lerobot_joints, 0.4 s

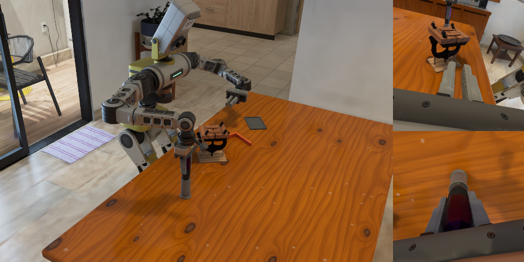R joints 97 76 -98 97 -88 89 17, 419 -425 135, 1 0 -100, 7 -100 0, 33. L joints 10 69 -23 117 -35 57 -86, 337 150 177, 0 -98 -18, -100 1 -2, 12. Torso joints 343. Base. Camera 1055 -1539 993, -42 78 -47, 87 49 3
{"right_j1.pos": 97.3, "right_j2.pos": 76.2, "right_j3.pos": -97.5, "right_j4.pos": 96.6, "right_j5.pos": -88.3, "right_j6.pos": 89.2, "right_j7.pos": 16.5, "right_grip.pos": 30, "left_j1.pos": 9.9, "left_j2.pos": 69.2, "left_j3.pos": -23.0, "left_j4.pos": 117.0, "left_j5.pos": -35.1, "left_j6.pos": 57.2, "left_j7.pos": -85.9, "left_grip.pos": 11, "t1.pos": 343.0, "forward.pos": 0.0, "left.pos": 0.0, "turn_left.pos": 0.0}

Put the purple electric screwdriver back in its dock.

{"right_j1.pos": 96.8, "right_j2.pos": 76.3, "right_j3.pos": -96.1, "right_j4.pos": 96.7, "right_j5.pos": -88.3, "right_j6.pos": 90.0, "right_j7.pos": 16.5, "right_grip.pos": 20, "left_j1.pos": 9.9, "left_j2.pos": 69.5, "left_j3.pos": -22.7, "left_j4.pos": 117.4, "left_j5.pos": -34.9, "left_j6.pos": 57.0, "left_j7.pos": -85.5, "left_grip.pos": 11, "t1.pos": 339.8, "forward.pos": -0.2, "left.pos": 0.0, "turn_left.pos": 0.0}
